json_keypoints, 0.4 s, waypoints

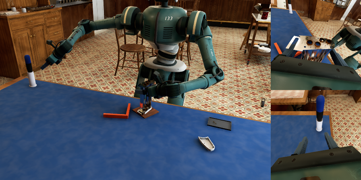R 446 -616 174, 13 -77 -63, -95 -28 14, 58. L 406 47 136, -44 -83 -34, -89 46 1, 100. Base. Camera 1423 457 670, -81 -37 -44, -42 91 1
{"right": {"points": [429.9, -523.4, 249.2, 482.6, -604.9, 168.6, 408.6, -626.3, 179.4]}, "left": {"points": [458.3, 146.8, 177.1, 352.8, 74.4, 136.8, 459.2, 19.1, 136.1]}, "base": [0.0, 0.0, 0.000]}

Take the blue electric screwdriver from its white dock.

{"right": {"points": [443.8, -573.5, 227.1, 484.6, -665.6, 151.3, 406.9, -667.4, 151.5]}, "left": {"points": [458.3, 146.8, 176.9, 352.8, 74.4, 136.7, 459.1, 19.1, 136.1]}, "base": [0.1, -0.1, 0.000]}
